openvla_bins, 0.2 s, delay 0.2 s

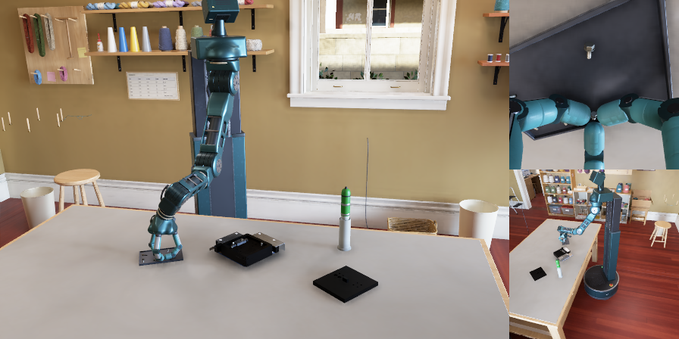R -314 309 1632, -2 100 7, 76 6 -64, 9, tips 0 -13 137, 11 6 136, -11 6 136. Base. Camera 1548, -3 -95 -30

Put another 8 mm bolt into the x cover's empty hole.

128 128 128 128 128 128 9 128 131 128 126 127 128 130 127 128 128 128 128
